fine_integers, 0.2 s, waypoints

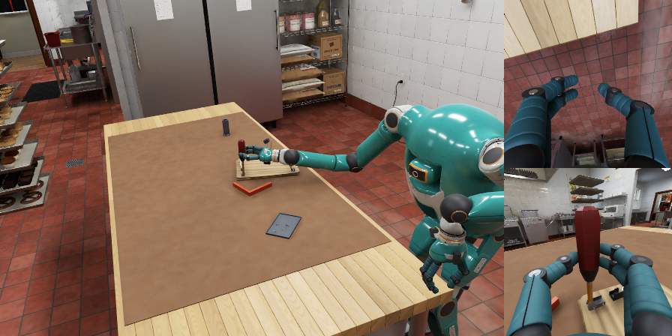R 622 -641 899, 81 -59 4, -59 -81 1, 24, tips 0 -20 144, 12 21 146, -12 21 147. L 410 399 893, 0 0 -100, -96 27 0, 29, tips 0 24 145, 12 -22 146, -12 -23 146. Base. Camera 1092 1000 1669, -26 -85 -45, -94 33 -7
62234,-64112,89873,18199,-5903,18840,2383,0,-1986,14414,1151,2130,14646,-1152,2084,14688,40997,39909,89313,-18941,25035,-51,2927,0,2386,14546,1152,-2230,14636,-1151,-2270,14641,0,0,0

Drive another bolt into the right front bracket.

62207,-64160,89211,18283,-5980,18709,880,0,434,13344,1151,-372,13577,-1151,-371,13615,41035,39841,89323,-18964,25049,-50,2928,0,2377,14549,1152,-2323,14630,-1151,-2281,14636,0,0,0
